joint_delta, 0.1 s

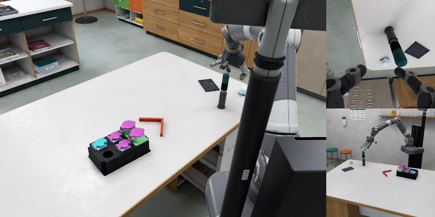R joints 4 31 9 82 -44 58 -38, 768 -48 260, 36 -26 -89, 74 66 11, 61, tips 0 -43 176, 30 125 157, 0 41 178, -30 125 157. Torso joints 679. Base. Camera -494 347 915, 82 -2 -57, -2 -100 1

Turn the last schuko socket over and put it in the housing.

R565524533481526407396499t500500500m500501500r500500500 B500500500
